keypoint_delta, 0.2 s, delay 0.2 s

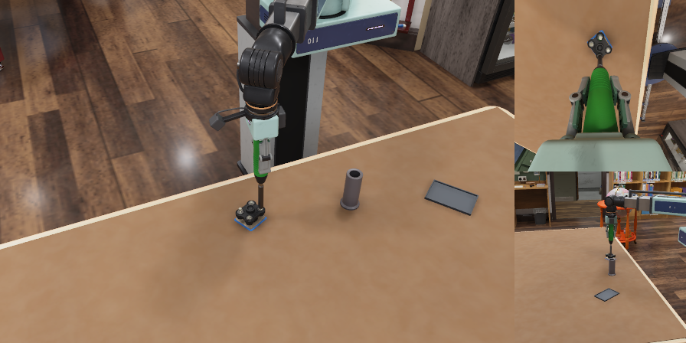R 11 700 838, 1 100 1, -26 0 96, 33. Base. Camera 879, 0 66 75, 100 0 0

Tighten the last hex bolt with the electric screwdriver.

R484486497497500508502500490
